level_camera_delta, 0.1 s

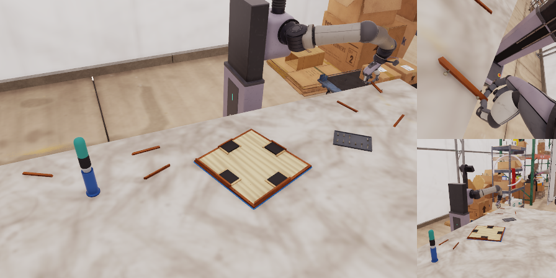R 829 913 1645, 33 95 1, -94 33 -2, 0, tips 15 30 90, 17 48 91, 5 38 53, -8 36 47. Base. Camera 914, 0 61 79, 100 0 0

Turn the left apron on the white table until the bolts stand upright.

R501498500500502477500t501508496i500492495m500500500r500499501 B500500500
